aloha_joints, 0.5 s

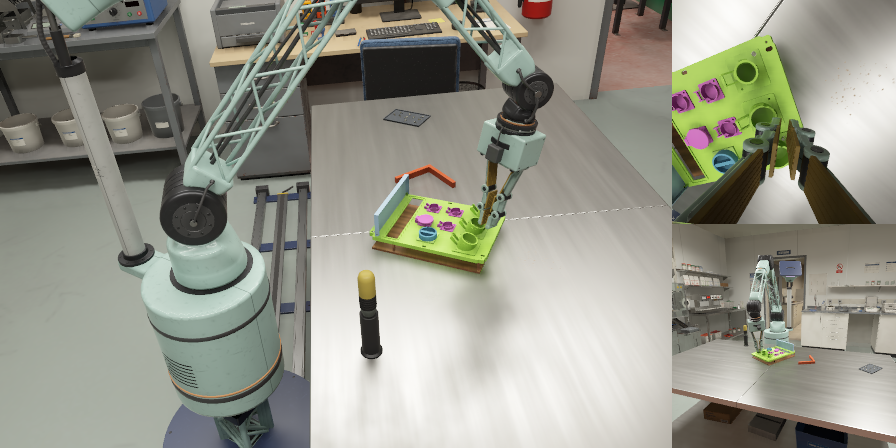R joints 48 36 105 0 49 153, 489 -505 864, -12 14 -98, -36 -93 -9, 10. Torso joints 6. Base. Camera -683 -901 1708, 66 49 -57, 54 -84 -9
[0.833, 0.626, 1.840, 0.003, 0.864, 2.669, 0.06, 0.006, 0.000, 0.000, 0.000]

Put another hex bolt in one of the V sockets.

[0.710, 0.596, 1.848, -0.101, 0.866, 2.484, 0.06, 0.006, 0.000, 0.000, 0.000]
